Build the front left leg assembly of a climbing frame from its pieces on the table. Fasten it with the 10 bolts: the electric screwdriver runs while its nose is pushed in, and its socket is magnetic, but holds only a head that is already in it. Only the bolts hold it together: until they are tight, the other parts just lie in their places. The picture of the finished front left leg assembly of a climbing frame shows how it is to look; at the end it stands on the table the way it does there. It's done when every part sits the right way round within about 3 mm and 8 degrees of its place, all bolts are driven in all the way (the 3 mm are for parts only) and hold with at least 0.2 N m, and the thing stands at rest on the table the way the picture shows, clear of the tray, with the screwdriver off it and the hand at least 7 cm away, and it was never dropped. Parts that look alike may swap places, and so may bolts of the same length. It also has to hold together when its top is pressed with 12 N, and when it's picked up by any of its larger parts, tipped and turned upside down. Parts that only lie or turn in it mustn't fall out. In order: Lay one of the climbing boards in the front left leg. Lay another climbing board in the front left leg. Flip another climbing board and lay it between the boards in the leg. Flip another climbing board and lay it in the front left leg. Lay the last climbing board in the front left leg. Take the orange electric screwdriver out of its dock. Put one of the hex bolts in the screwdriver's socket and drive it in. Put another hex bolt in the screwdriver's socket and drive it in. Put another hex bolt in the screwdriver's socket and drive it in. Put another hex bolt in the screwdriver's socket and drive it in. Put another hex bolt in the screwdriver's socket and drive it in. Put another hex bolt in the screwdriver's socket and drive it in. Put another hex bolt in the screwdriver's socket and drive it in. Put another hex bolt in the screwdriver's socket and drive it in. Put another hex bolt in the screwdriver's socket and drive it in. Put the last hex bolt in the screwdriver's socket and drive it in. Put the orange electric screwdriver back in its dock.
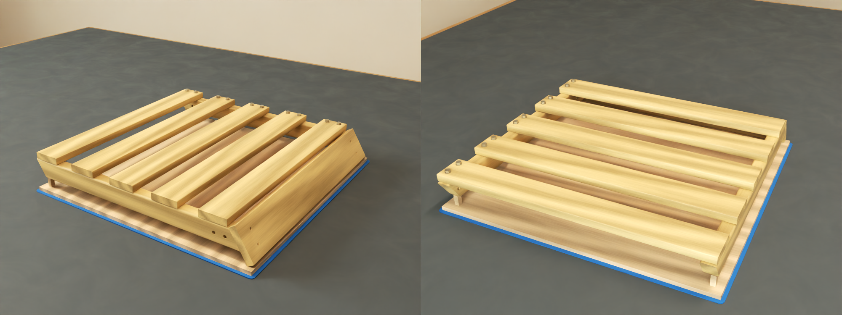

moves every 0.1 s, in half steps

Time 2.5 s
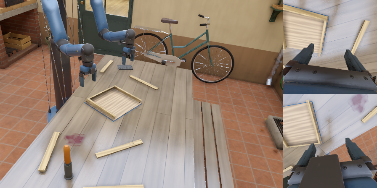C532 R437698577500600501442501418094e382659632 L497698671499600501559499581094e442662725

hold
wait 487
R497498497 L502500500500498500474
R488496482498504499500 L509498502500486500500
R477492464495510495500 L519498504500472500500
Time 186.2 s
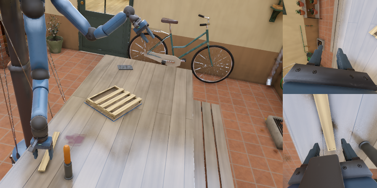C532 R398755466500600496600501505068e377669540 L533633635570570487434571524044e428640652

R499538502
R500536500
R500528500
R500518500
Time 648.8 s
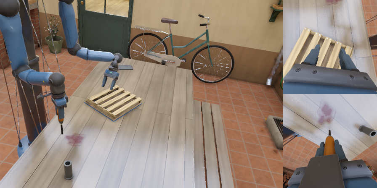C532 R412711504499600500560501420030e348670547 L463725611475582448409500542060e398670648

hold
hold
hold
hold
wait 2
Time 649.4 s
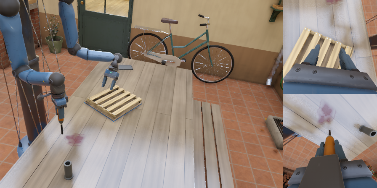C532 R412711504499600500560501420030e348670547 L463725611475582448409500542060e398670648

hold
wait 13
R501498498500502500500
R509498486500510500500
R518498471500518498500
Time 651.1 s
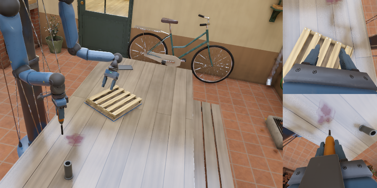C532 R413711503499600500558501418030e349670546 L463725611475582448409500542060e398670648

R530500454500530498500
R537498440498538499500
R537494432498542499500
R535492430497542497500
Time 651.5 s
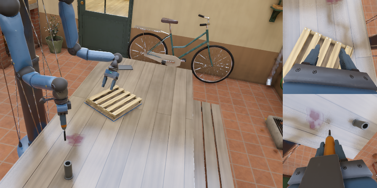C532 R420711492500600500538500407030e358668539 L463725611475582448409500542060e398670648

R533490431497542497500
R531488431499542496500
R528484428499542496500
R524482427497542497500
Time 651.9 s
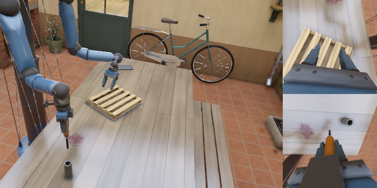C532 R427710476502600499506499400030e367664528 L463725611475582448409500542060e398670648

R521480425497542497500
R520478427499542496500
R515478433499538496500
R511478442499534496500
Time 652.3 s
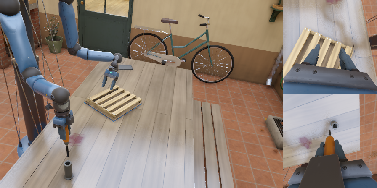C532 R432705458504600497471498404030e374658518 L463725611475582448409500542060e398670648

R506482457500526498500
R502488475498514499500
R499492488498506499500
hold
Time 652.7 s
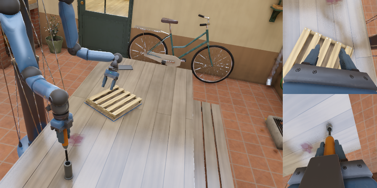C532 R433703451505600495459498409030e376655513 L463725611475582448409500542060e398670648

R500496500500500500500
hold
hold
R500498502
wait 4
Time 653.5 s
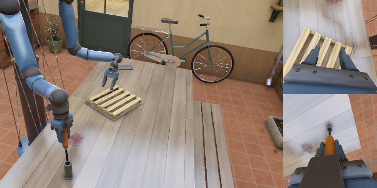C532 R433703451505600495459498409030e377655513 L463725611475582448409500542060e398670648

hold
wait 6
R501508498502500501500
R503528495505500503500
R505540495505500505500
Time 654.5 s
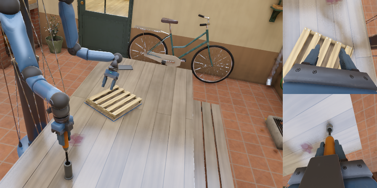C532 R434708451503600498459499409030e378654512 L463725611475582448409500542060e398670648

R507544494506500507500
R507550494505500505500
R501562498
R498570500
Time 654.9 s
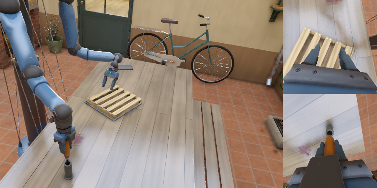C532 R435719450500600501459501409030e381650508 L463725611475582448409500542060e398670648

R498570500
R500554500
R500532500
R500514500
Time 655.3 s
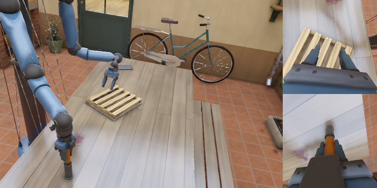C532 R435732450500600501459501409030e383648506 L463725611475582448409500542060e398670648

R500504500
R500502500
hold
R498498500
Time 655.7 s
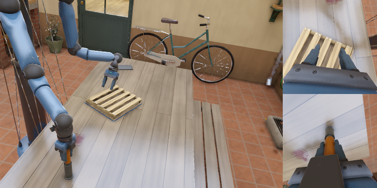C532 R435732450500600501459501409030e383647506 L463725611475582448409500542060e398670648

hold
hold
R498500500500500500532
hold
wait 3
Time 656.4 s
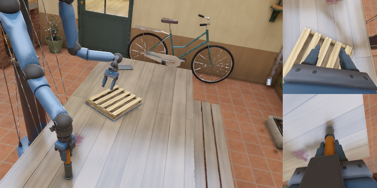C532 R435732450501600501459501409030e383647506 L463725611475582448409500542060e398670648

hold
hold
hold
hold
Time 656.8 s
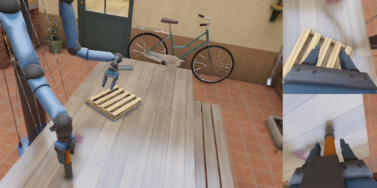C532 R435732449500600501459501409062e383648506 L463725611475582448409500542060e398670648

hold
R500498500
R500488500
R500476500
R500456502
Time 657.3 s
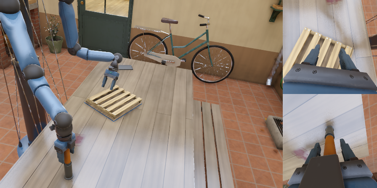C532 R435730449500600501459501409062e382648507 L463725611475582448409500542060e398670648

R500440502
R500432502
R500430500
R497438503498500499500
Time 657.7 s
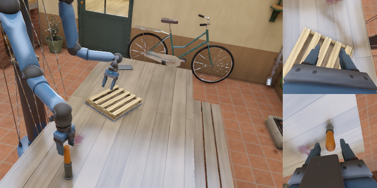C532 R435716450501600501459501409062e380651509 L463725611475582448409500542060e398670648

R495448505495500497500
R496452507495500495500
R496454507495500495500
R497470505495500497500
